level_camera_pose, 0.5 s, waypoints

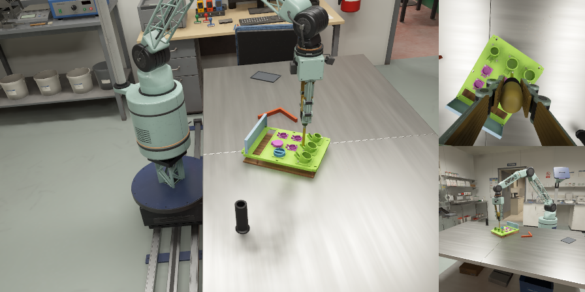R 254 733 1223, 0 100 2, -2 2 -100, 34. Base. Camera 1708, -5 57 82, 100 9 0
R563683556500600502498502400034 B500500500

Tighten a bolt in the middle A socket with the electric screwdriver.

R564687556500600501498501400025
